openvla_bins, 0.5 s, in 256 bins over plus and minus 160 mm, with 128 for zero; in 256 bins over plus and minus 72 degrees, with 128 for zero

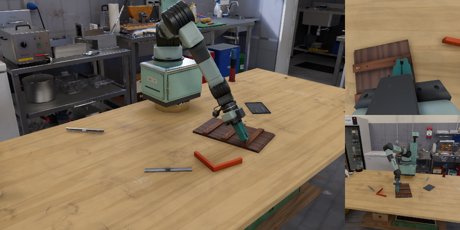R 294 90 1330, 45 89 3, -60 32 -74, 6. Camera 647, 0 -92 -40

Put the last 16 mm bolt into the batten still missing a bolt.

128 129 129 128 128 128 1
